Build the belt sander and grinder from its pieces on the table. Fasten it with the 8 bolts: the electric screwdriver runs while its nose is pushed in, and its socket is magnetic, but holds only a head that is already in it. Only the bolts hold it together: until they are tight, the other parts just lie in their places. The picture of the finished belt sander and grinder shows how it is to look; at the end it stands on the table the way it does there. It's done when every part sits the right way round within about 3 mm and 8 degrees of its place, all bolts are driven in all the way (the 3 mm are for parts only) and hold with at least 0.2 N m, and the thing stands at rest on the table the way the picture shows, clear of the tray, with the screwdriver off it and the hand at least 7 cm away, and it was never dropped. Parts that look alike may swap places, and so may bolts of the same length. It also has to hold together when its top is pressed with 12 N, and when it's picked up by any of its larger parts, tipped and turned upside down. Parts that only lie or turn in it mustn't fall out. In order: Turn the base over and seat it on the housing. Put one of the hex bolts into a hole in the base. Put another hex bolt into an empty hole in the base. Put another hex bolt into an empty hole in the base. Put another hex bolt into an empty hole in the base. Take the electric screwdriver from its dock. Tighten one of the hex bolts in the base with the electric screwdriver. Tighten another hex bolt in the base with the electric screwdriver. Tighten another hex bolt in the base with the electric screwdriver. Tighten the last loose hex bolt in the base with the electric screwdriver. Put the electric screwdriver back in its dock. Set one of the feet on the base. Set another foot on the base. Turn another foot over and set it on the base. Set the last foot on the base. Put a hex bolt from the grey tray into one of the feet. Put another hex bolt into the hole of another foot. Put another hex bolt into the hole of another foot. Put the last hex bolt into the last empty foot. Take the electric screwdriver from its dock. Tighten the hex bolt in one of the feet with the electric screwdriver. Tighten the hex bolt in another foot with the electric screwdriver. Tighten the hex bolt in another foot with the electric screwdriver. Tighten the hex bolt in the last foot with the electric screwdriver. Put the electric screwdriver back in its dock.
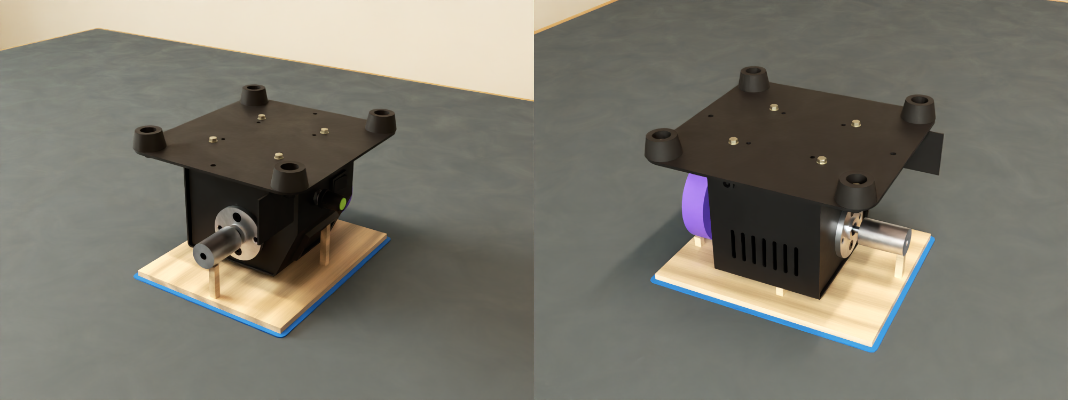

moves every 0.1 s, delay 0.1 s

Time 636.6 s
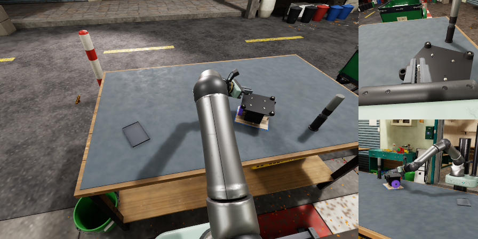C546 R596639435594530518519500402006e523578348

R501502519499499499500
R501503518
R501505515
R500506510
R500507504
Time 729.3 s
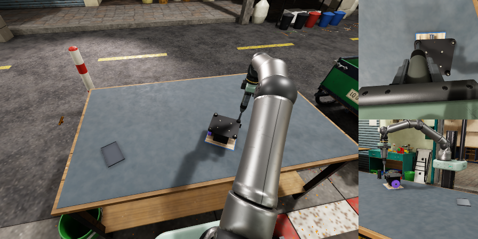C546 R588650423499600501467501406035e563572339

R500506500
hold
hold
hold
R501505500
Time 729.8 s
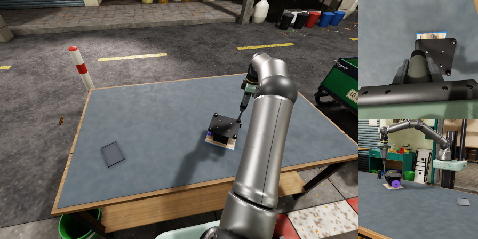C546 R588650424500600501467501406035e563572339

hold
R499506501
hold
hold
hold
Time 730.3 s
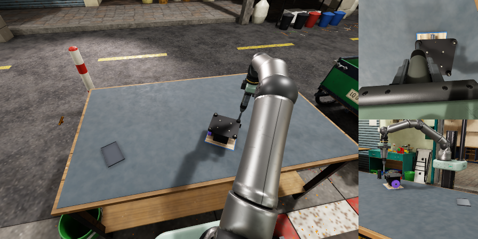C546 R588650423500600501467501406035e563572339

hold
hold
hold
hold
hold
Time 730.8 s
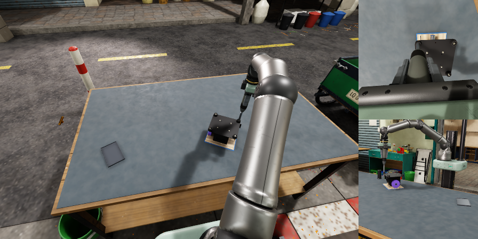C546 R588650423500600501467500406035e563572339

hold
hold
hold
hold
hold
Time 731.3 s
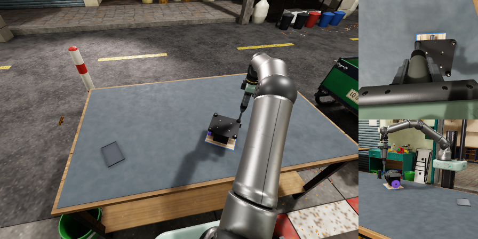C546 R588650423500600501467501406035e563572339

hold
hold
hold
hold
R500504501
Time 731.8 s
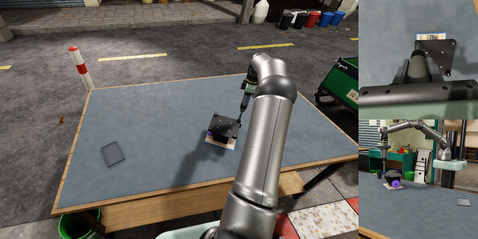C546 R588650424499600501467501406035e563572339

R500501499
R499499499
R499499498
R498497499
R498495499
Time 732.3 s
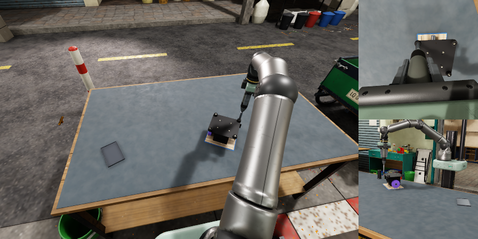C546 R588649423500600501467501406035e562571338

R500493500
hold
hold
hold
hold
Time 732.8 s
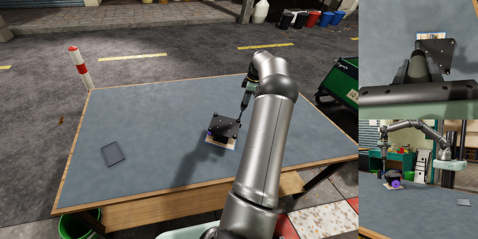C546 R588648423499600501467501406035e563571338

hold
hold
hold
hold
hold
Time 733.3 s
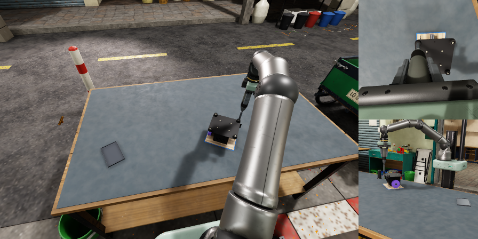C546 R588648423499600501466501406035e563571338

hold
hold
hold
hold
hold
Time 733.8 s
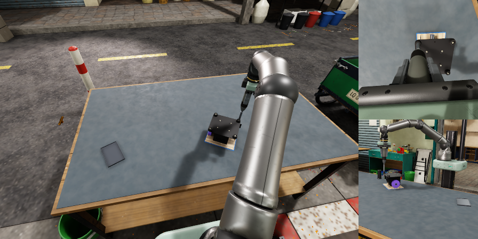C546 R588648423499600501466501406035e563571338

hold
hold
hold
hold
hold
